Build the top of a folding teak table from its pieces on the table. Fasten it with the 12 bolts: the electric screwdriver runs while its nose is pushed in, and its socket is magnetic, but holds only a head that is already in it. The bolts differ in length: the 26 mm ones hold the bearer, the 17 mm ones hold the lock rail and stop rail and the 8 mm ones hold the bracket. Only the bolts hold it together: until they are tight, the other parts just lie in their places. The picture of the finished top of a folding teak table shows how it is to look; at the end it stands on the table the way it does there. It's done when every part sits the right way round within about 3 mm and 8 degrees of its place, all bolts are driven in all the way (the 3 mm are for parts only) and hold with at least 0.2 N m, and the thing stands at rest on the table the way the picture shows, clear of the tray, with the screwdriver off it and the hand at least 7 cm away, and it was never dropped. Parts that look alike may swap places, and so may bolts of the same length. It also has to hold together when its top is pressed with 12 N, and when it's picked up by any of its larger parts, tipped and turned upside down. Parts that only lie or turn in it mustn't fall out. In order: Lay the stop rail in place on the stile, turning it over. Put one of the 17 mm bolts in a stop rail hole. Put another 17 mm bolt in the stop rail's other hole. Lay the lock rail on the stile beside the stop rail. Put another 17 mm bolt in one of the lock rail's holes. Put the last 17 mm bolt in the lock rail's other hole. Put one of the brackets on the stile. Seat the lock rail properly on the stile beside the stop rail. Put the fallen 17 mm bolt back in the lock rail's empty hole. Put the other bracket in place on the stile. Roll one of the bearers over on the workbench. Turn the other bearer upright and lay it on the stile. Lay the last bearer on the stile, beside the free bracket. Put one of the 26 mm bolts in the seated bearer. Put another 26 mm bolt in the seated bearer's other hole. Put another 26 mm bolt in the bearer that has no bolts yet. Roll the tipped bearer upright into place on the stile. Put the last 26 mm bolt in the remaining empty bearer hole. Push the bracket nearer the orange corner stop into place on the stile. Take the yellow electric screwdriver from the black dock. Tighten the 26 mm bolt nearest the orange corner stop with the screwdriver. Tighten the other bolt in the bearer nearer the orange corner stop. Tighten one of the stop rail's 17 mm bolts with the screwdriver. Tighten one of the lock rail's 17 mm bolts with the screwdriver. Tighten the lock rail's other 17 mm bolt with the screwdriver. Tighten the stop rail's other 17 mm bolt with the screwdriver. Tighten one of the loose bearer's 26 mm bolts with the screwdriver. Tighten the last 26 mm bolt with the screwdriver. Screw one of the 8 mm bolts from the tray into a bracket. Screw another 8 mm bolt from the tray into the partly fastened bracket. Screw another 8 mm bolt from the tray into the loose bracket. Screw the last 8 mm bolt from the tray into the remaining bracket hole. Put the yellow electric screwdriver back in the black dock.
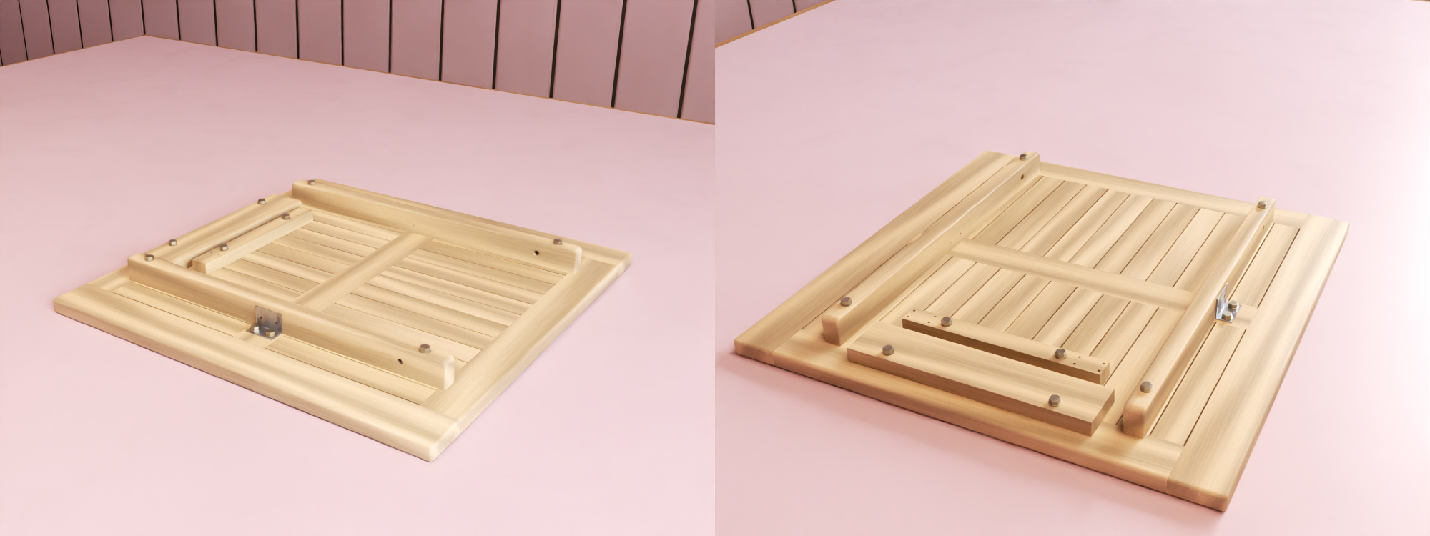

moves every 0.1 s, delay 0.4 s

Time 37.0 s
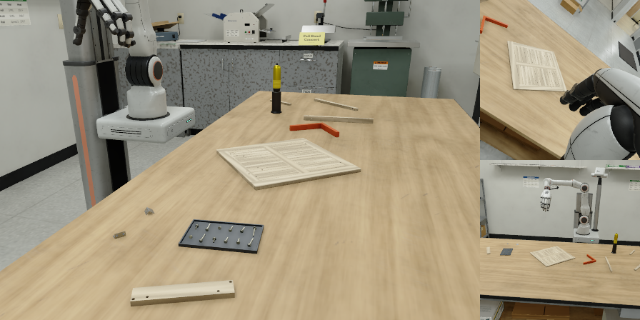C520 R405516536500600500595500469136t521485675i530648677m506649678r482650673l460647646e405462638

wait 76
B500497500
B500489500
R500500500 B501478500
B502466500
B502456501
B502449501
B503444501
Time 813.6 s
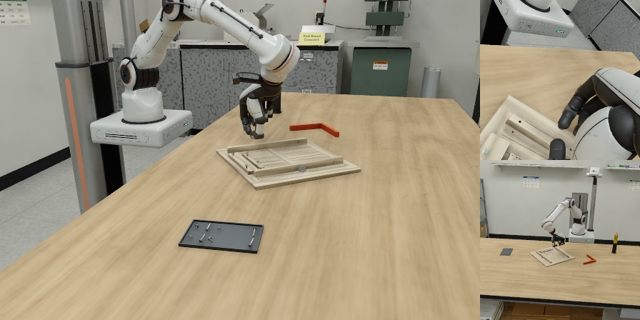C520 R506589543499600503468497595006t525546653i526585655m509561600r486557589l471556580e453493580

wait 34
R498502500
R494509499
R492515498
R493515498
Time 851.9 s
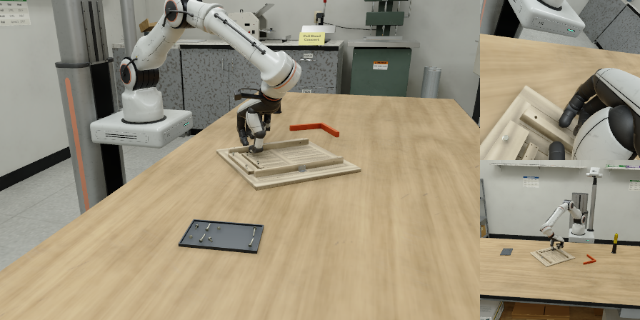C520 R504599540496600503464496593012t524542655i525590657m509561601r486557588l469557580e455498577

hold
hold
hold
hold
hold
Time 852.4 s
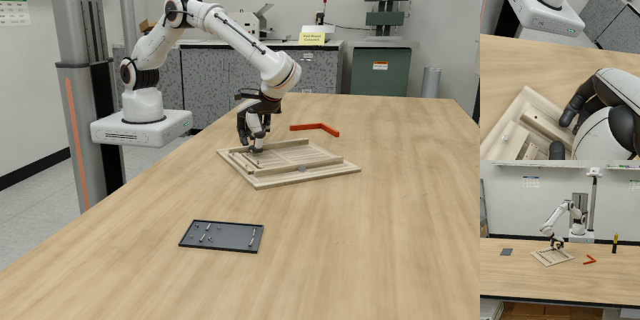C520 R504599540496600503464496593012t524543655i524591657m509562605r486557593l470556584e455498577

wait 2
R500498501
R500495501
R499491500
R499487500
R500483501500499499500
R501481501500497500500
R501483501500494500500
R503487502500490500500
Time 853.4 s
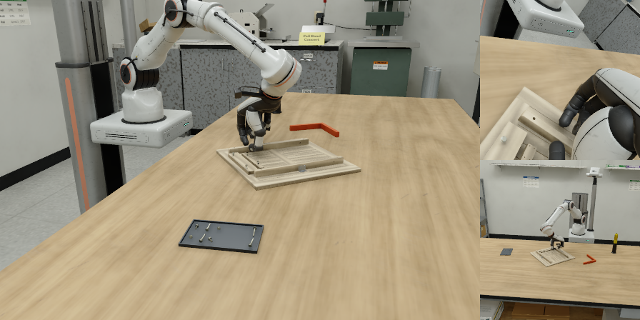C520 R504597540496600503464496593012t524543655i524591657m509562605r486557593l470556584e455498578

R505492503500486501500
R506497503500484501500
R506500503500483501500
R506500503500482501500
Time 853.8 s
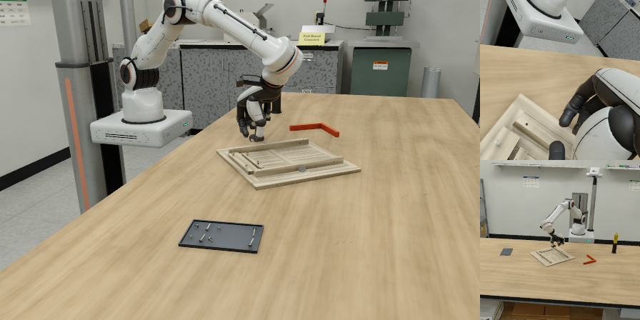C520 R504590540497600503459496591012t524543655i524591657m509562605r486557593l470556584e454496579

R506499503499482501500
R505499503499483500500
R505500504500483500500
R506500503500482501500
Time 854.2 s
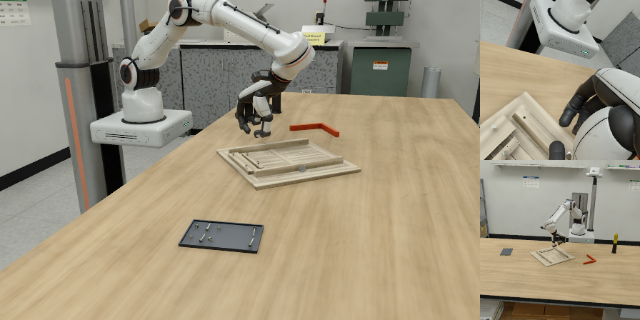C520 R507588541496600503439496579012t524543655i524591657m509562605r486557593l470556584e459497582

R507500503500482501500
R506500503500482500500
R505499503500483500500
R505499503499483500500
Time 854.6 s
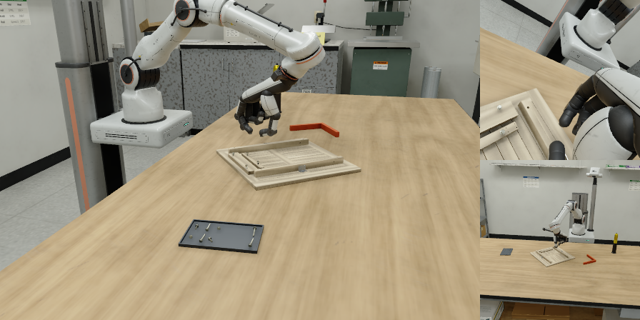C520 R510588542496600501420496560012t524543655i524591657m509562605r486557593l470556584e462498585

R506499503499482500500
R506499503500482500500
R505499503500483500500
R505499503500483500500
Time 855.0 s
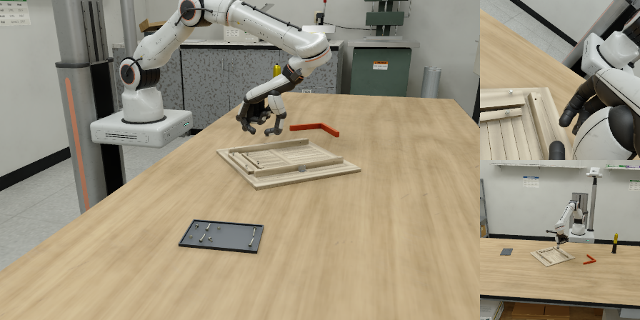C520 R512588543495600501407495536012t524543655i524591657m509562605r486557593l470556584e465498590

R506499503499482500500
R506500502499482500500
R506499503500483500500
R505499503500483500500
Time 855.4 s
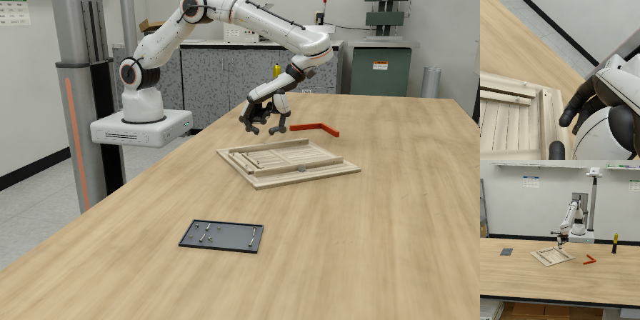C520 R515588544495600500401495509012t524543655i524591657m509562605r486557593l470556584e465495595

R505499503499482500500
R506499502500482500500
R506499503500483500500
R505499503500482500500
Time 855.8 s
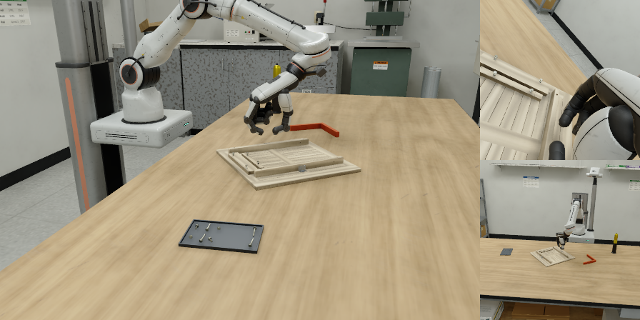C520 R518588545495600499402495482012t524543655i524591657m509562605r486557593l470556584e465492599

R505499503500482499500
R505499502500483499500
R505499502499483500500
R505499503499482500500
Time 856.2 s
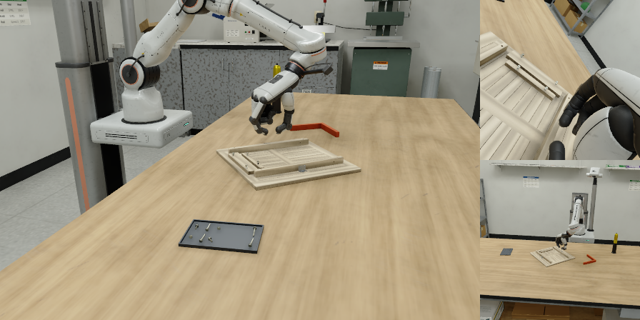C520 R521588545495600498409495459012t524543655i524591657m509562605r486557593l470556584e463488604

R505499503500482499500
R505499502500483499500
R505498502500483500500
R505499503500482500500
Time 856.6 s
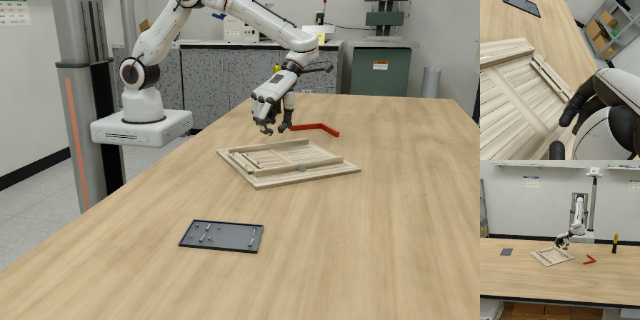C520 R524588546496600497426495433012t524543655i524591657m509562605r486557593l470556584e459483608

R505499503500482499500
R505499503500483499500
R505499502500483499500
R505499502500483499500
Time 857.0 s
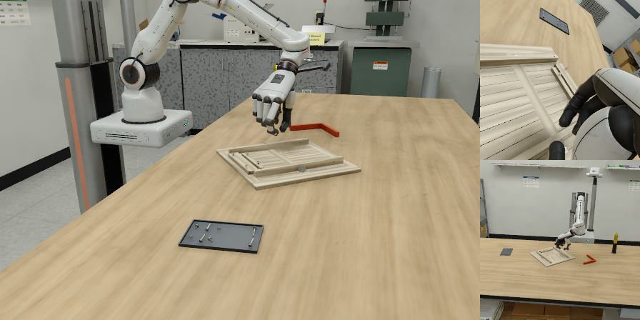C520 R527589547497600496447495415012t524543655i524591657m509562605r486557593l470556584e455479611

R505499502500482499500
R505498502500482500500
R505499502500483500500
R505499502500483499500
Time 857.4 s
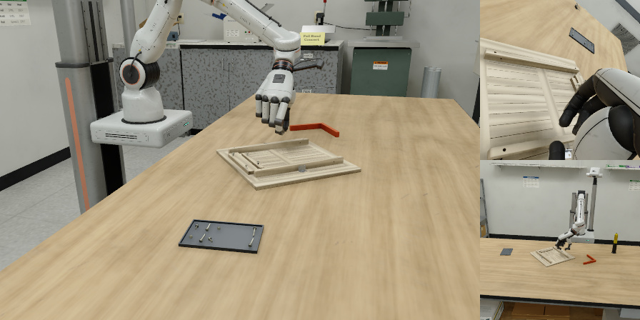C520 R529589548498600496469496405012t524543655i524591657m509562605r486557593l470556584e449475613

R505499502500482499500
R505498502500482499500
R504499502500485499500
R503499501500488499500
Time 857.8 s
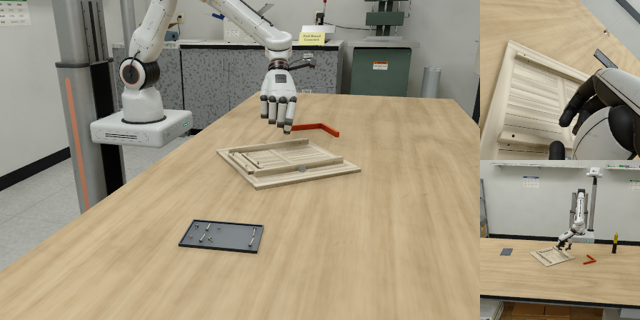C520 R532589549499600496499496400012t524543655i524591657m509562605r486557593l470556584e445472615

R502499501500491499500
R501499500501494499500
hold
hold
